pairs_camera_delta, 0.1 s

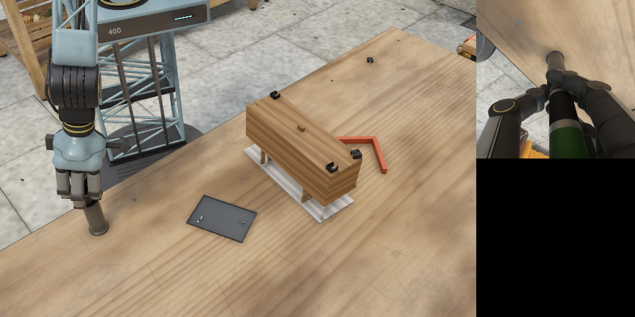R -343 74 991, -17 75 63, 9 65 -75, 19, tips 0 -17 176, 30 -6 173, 0 26 178, -30 -5 174. Base. Camera 1638, 0 -71 -71

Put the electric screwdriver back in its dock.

position x=+0 y=-1 z=-1 rotation rx=+0.0 ry=+0.0 rz=+0.0 grip=+1 thumb thumb_x=+0 thumb_y=-1 thumb_z=+0 index index_x=+0 index_y=+1 index_z=+1 middle middle_x=+0 middle_y=+1 middle_z=+0 ring ring_x=+0 ring_y=+1 ring_z=+0 | base forward=+0 left=+0 turn_left=+0.0
